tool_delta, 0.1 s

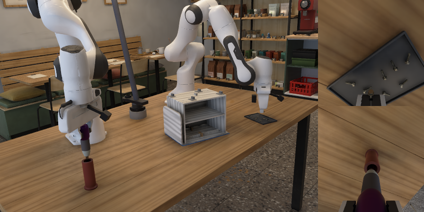R -276 374 958, 0 100 0, -36 0 -93, 37. L 518 536 1553, 0 100 0, -24 0 -97, 2. Camera 1343, -2 30 96, 100 6 0

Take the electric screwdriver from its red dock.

R500501453500500500490 L488508457496492479498
